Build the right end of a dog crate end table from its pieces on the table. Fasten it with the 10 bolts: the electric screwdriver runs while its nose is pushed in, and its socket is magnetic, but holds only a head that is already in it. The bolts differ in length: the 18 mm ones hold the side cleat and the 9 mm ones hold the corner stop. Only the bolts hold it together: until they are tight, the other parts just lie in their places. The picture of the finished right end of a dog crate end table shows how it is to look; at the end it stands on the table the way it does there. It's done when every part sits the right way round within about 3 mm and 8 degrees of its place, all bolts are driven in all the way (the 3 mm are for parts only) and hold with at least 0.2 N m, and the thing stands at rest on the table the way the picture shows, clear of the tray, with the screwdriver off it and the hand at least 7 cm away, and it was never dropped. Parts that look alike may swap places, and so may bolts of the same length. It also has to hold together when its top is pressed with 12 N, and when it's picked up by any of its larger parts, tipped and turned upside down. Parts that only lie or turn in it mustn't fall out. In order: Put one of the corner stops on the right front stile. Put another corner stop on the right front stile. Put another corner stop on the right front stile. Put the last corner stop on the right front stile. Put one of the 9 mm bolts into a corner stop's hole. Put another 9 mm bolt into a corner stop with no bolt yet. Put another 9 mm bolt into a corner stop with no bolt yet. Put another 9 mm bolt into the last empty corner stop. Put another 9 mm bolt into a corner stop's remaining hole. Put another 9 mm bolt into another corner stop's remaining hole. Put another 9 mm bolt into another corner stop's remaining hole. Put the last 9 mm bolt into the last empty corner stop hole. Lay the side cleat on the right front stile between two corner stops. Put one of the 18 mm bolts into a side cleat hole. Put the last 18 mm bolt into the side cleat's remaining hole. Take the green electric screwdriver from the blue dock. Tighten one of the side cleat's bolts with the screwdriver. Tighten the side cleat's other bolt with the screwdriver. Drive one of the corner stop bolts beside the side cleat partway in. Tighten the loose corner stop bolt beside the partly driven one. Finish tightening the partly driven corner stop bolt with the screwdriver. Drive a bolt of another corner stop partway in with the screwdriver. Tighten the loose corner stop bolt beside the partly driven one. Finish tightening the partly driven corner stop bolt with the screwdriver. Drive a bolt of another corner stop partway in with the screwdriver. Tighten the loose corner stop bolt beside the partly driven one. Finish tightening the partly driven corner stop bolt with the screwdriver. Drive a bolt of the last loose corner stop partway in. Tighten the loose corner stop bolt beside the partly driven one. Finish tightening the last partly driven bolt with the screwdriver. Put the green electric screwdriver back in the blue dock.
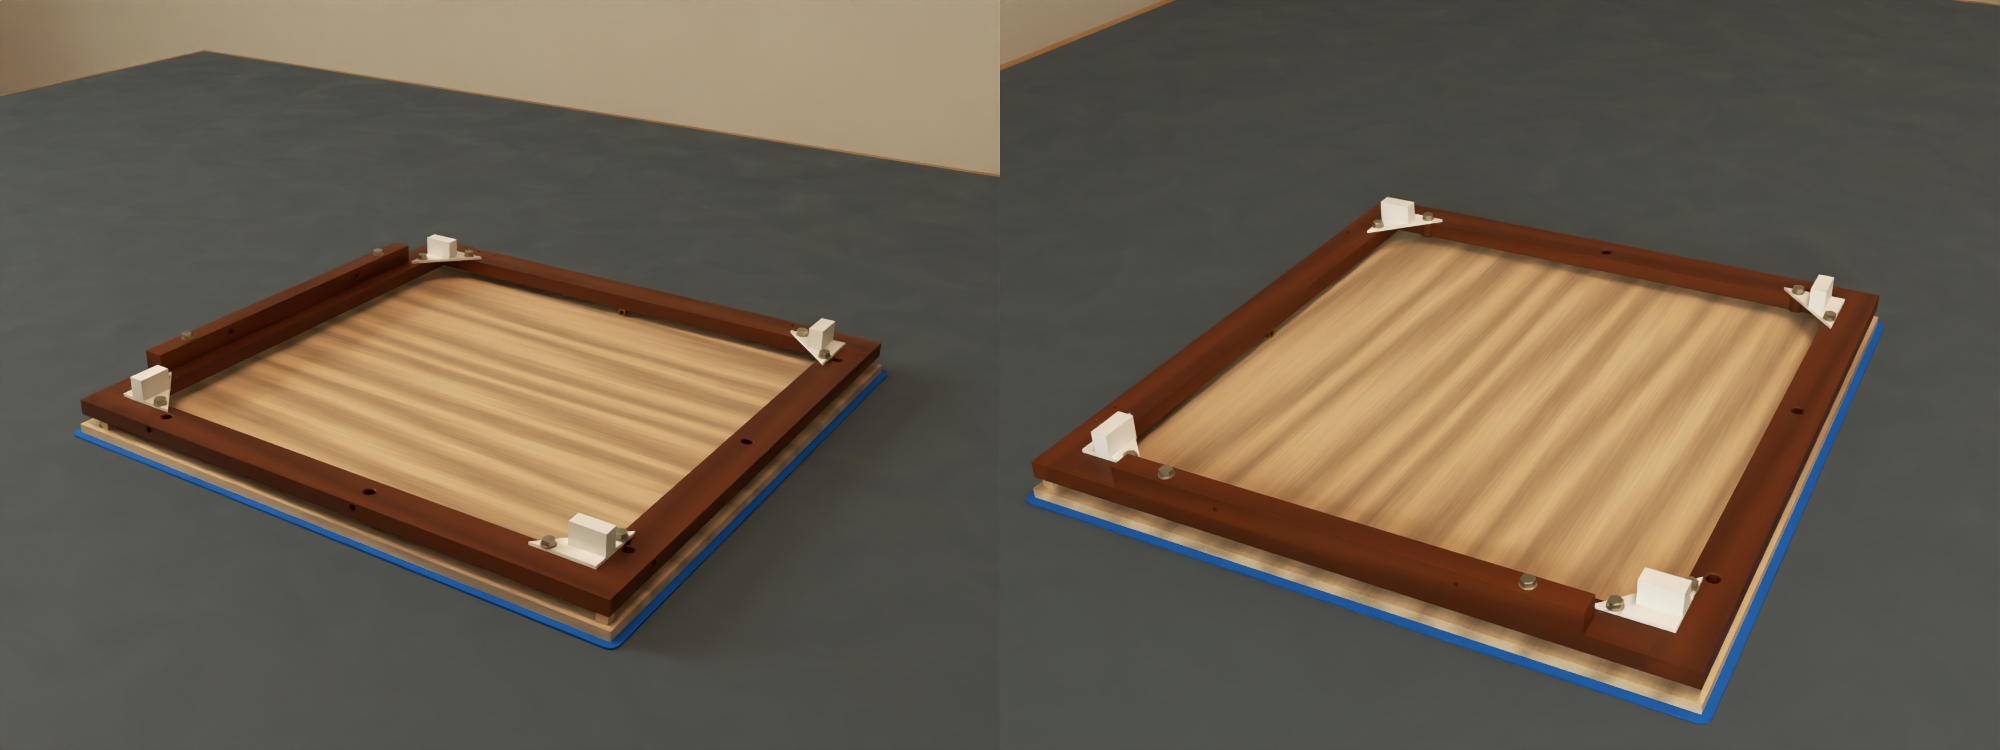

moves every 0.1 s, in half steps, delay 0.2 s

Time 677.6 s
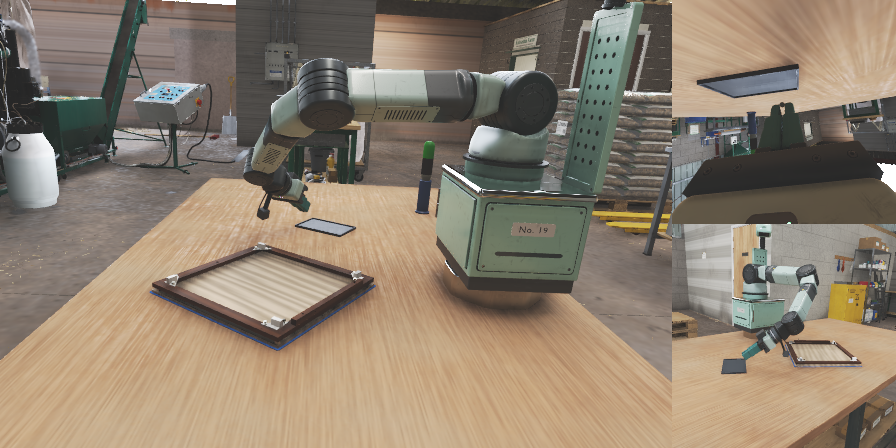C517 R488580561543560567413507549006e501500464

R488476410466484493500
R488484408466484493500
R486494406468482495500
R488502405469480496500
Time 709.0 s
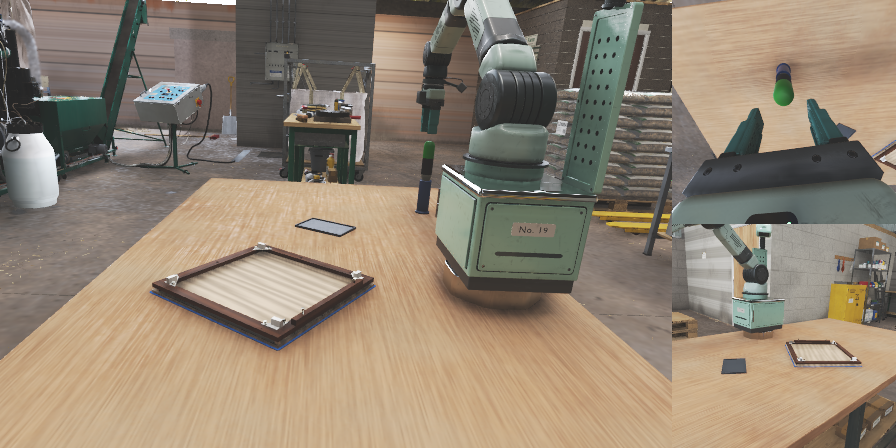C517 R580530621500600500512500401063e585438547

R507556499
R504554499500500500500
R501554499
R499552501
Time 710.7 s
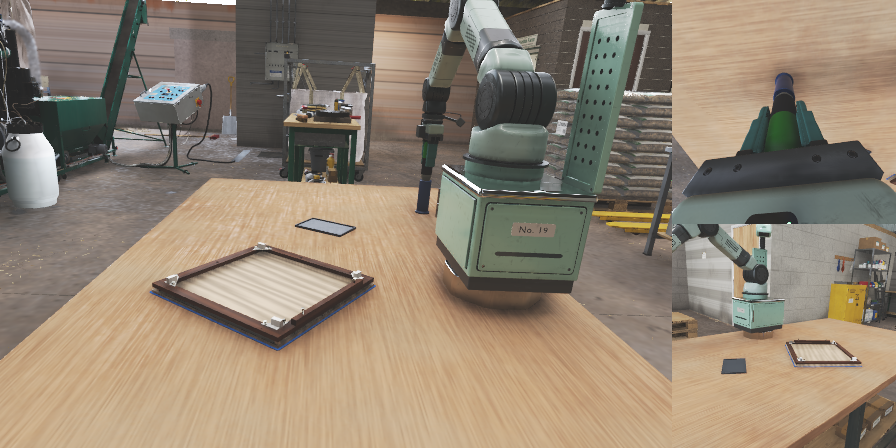C517 R583556621500600500513500401035e586449555

hold
hold
hold
hold
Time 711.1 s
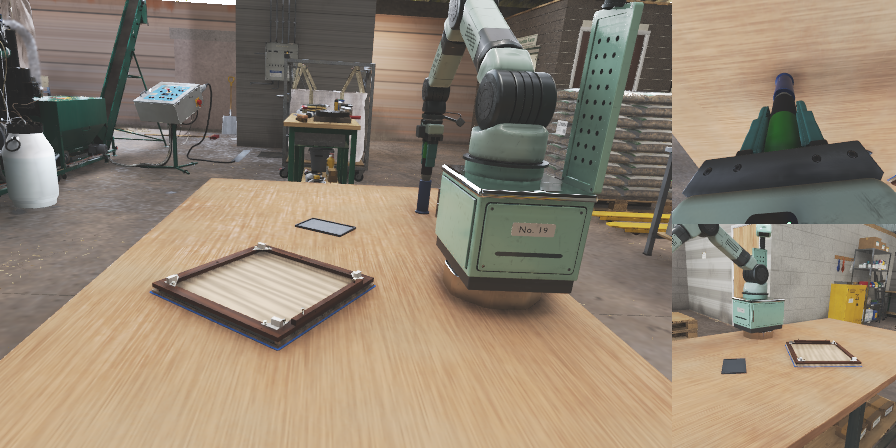C517 R583556621501600501513501401035e585449555

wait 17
R500488497
R500466497
R501440499499500501500
R500418503
R500412503
R498410504
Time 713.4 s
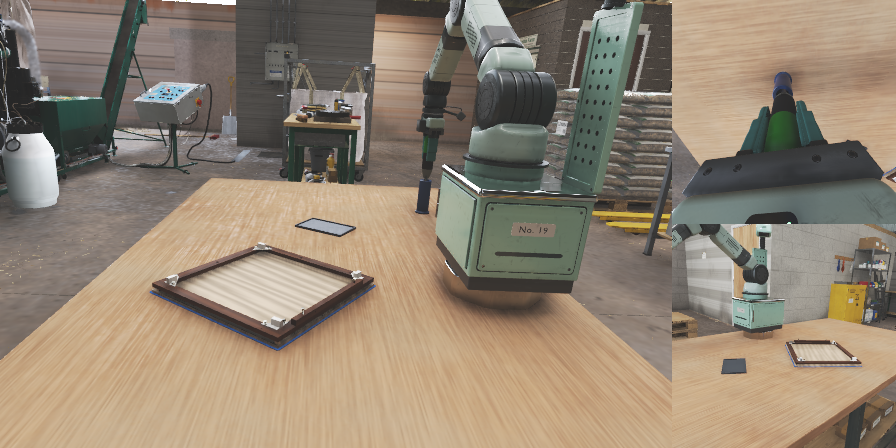C517 R583550621500600500513500401035e586445553

R499424501
R500438500
R500462500
hold
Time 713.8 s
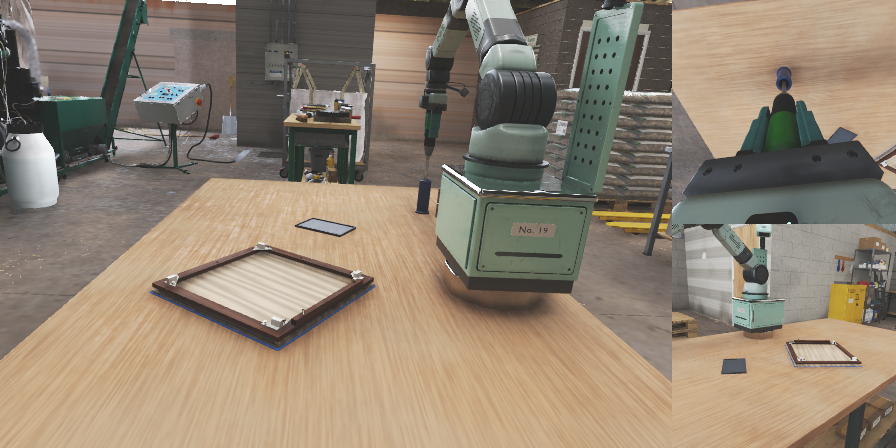C517 R582532621500600500513500401035e586438547

hold
R500498500
hold
hold
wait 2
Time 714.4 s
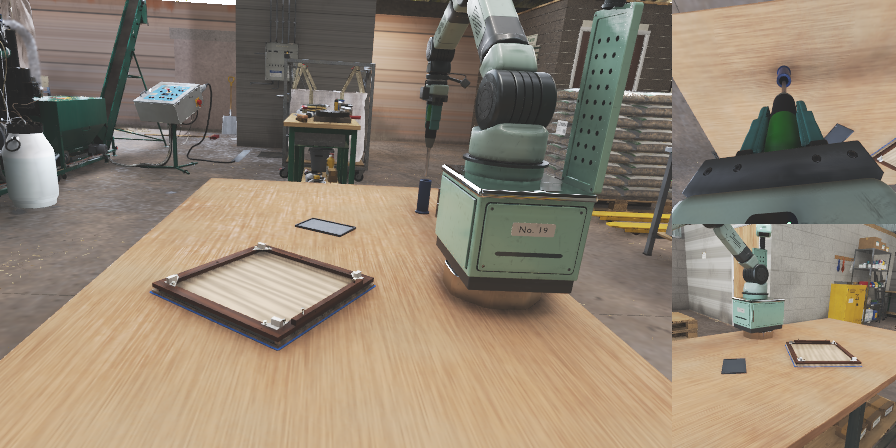C517 R583527621500600500513500401035e586437546

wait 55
R497492497
R493478490
R482474475
R466490452
R451506430
R448512420
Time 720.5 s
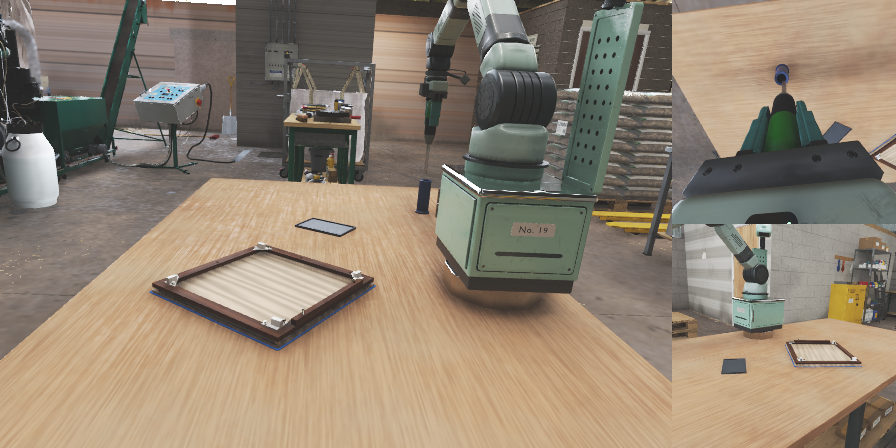C517 R581524619500600500513500401035e586434543

R444514416
R446514416
R442512412
R444510413
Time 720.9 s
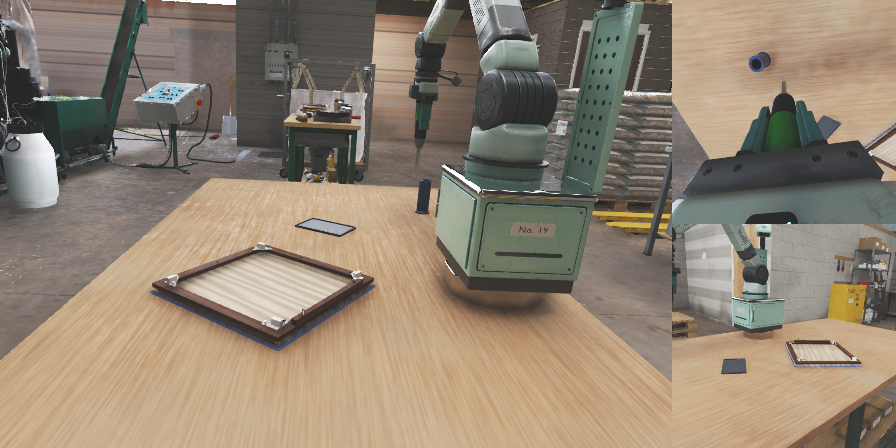C517 R570527602500600501513501401035e581426533

R439512412
R439512414
R439510417
R442508420
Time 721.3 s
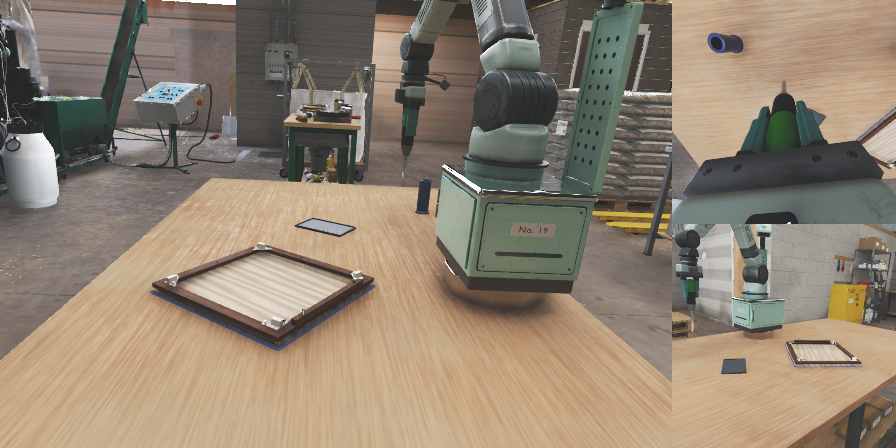C517 R557530583500600501512501401035e577420522

R442508417
R442506417
R441506416
R441508413
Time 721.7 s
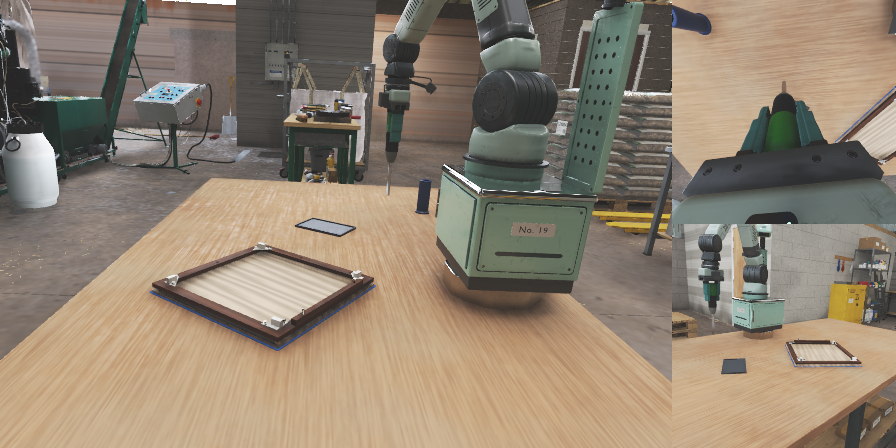C517 R544532565500600501512501401035e573417513

R444510413
R447510410
R454508412
R456510409
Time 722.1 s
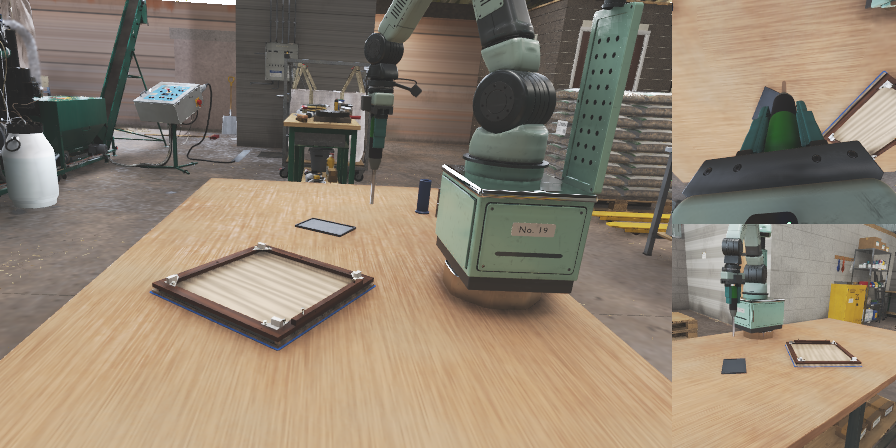C517 R533534548500600500512500401035e569415506

R461510408
R464510403
R469510403
R477510402
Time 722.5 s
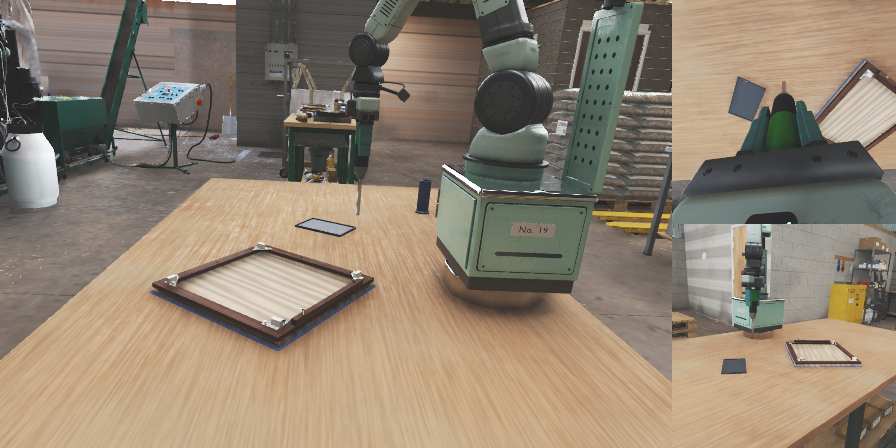C517 R522537526500600500512500401035e566415499

R482508402
R489508398
R492510395
R495510398
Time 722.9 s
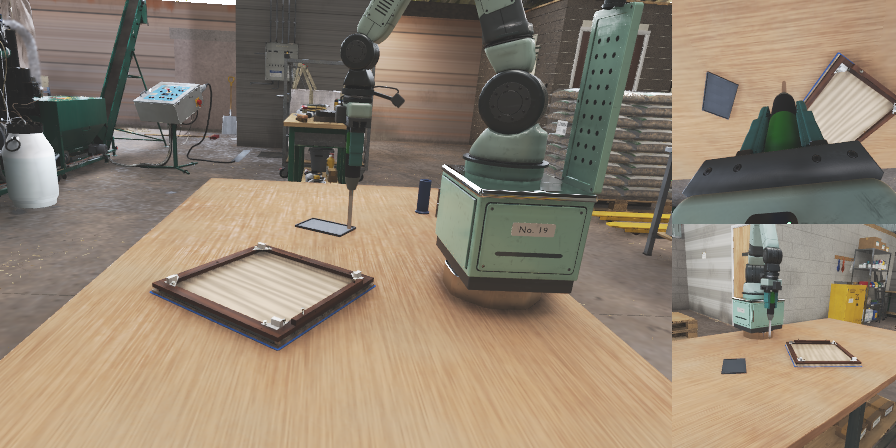C517 R517540505500600500512500401035e562414492

R498508398
R501508398
R502508397
R502506400
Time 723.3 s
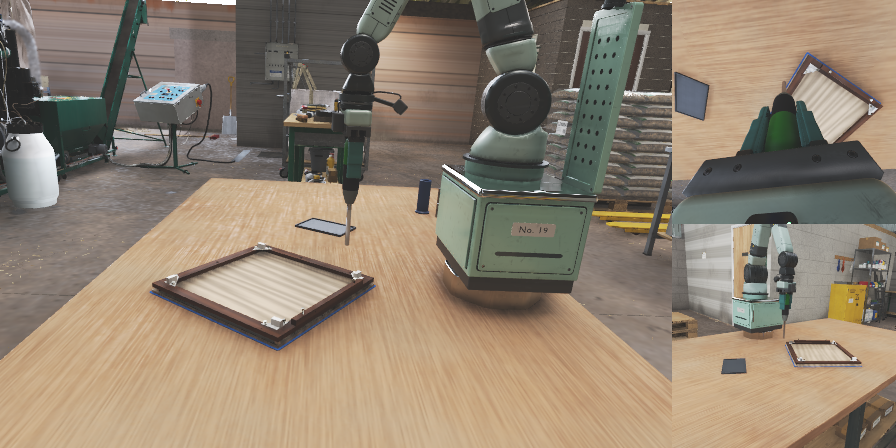C517 R516542482500600501512500401035e560415484

R503506410
R504504431
R503502453
R501500477
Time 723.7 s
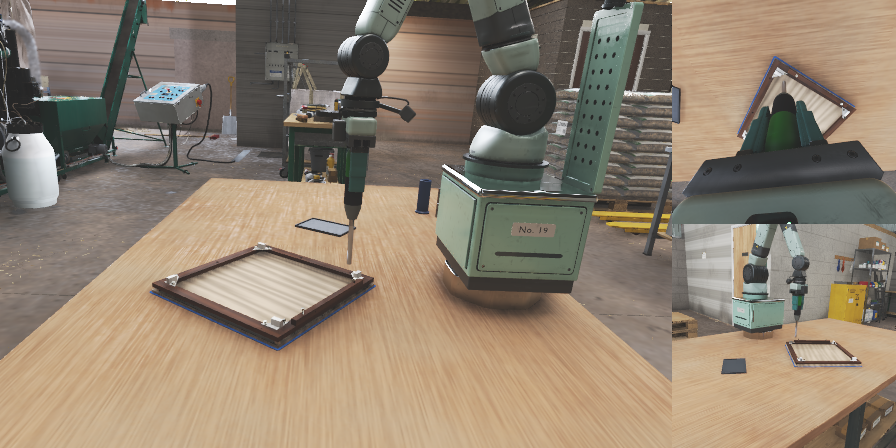C517 R517544461500600501512501401035e556416475

hold
hold
hold
hold
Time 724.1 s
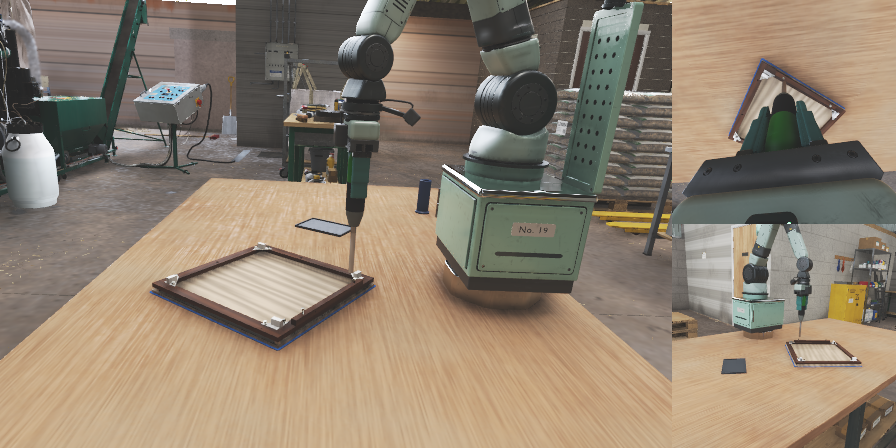C517 R517545454500600500512500401035e556416473

hold
hold
hold
hold
R500498500500502500500
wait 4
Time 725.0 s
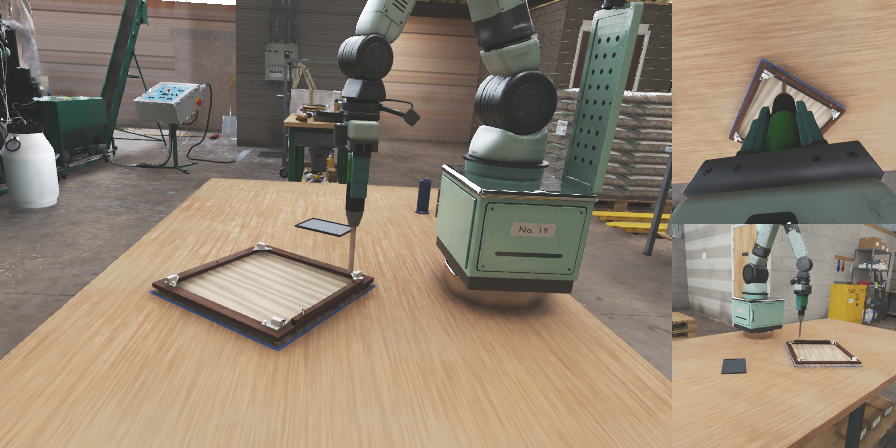C517 R517545455500600500512500401035e556416473

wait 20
R506504500
R513512499
R514514500
R508506500
hold
hold
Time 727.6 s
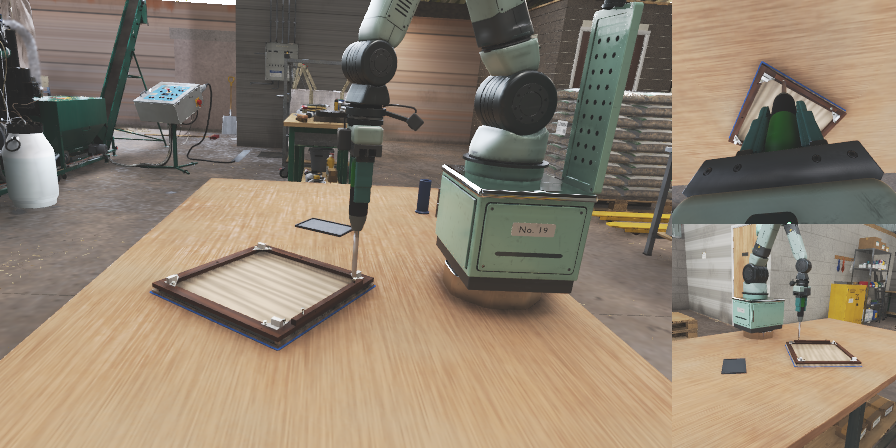C517 R519547455500600500512500401035e555417472

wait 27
R499500499
R499502499
R500504500
R500504500
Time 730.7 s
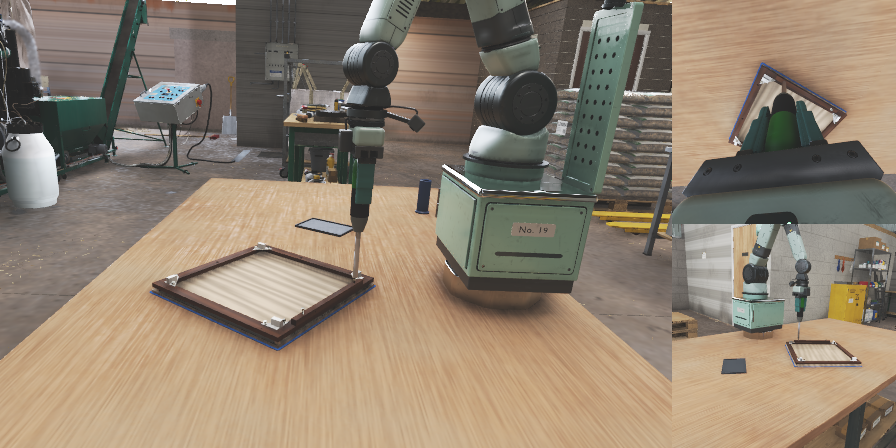C517 R519547454500600500512500401035e554417472

R500504500
R500508500
R500508500
R500508500
